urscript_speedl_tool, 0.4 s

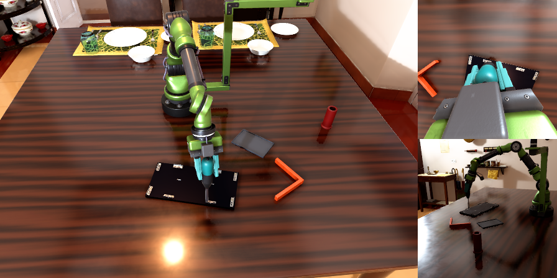R -6 700 564, 8 93 -35, -97 -1 -24, 40. Camera 865, 0 70 71, 100 0 0

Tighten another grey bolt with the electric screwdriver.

speedl(in_tool([0.000, 0.000, 0.000, 0.00, 0.00, 0.00]), a=5)
rq_move(175)
